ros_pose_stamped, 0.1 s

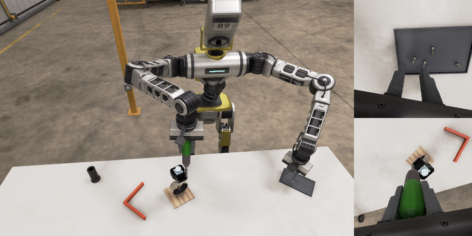R 522 -184 359, 0 -1 -100, -9 -100 1, 30. L 456 330 47, 0 -1 -100, 81 59 0, 26. Base. Camera 1019 -227 944, -76 2 -65, 5 100 -3
right_pose: {position: {x: 0.5219, y: -0.1836, z: 0.3595}, orientation: {x: 0.999, y: -0.044, z: 0.002, w: 0.003}}
right_gripper: {position: 0.0303}
left_pose: {position: {x: 0.4562, y: 0.3300, z: 0.0472}, orientation: {x: 0.452, y: 0.892, z: -0.003, w: 0.003}}
left_gripper: {position: 0.0256}
base: {forward: 0.0000, left: 0.0000, turn_left: 0.000}

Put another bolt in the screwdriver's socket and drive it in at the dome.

right_pose: {position: {x: 0.5218, y: -0.1836, z: 0.3555}, orientation: {x: 0.999, y: -0.044, z: 0.002, w: 0.002}}
right_gripper: {position: 0.0009}
left_pose: {position: {x: 0.4564, y: 0.3299, z: 0.0470}, orientation: {x: 0.452, y: 0.892, z: -0.003, w: 0.002}}
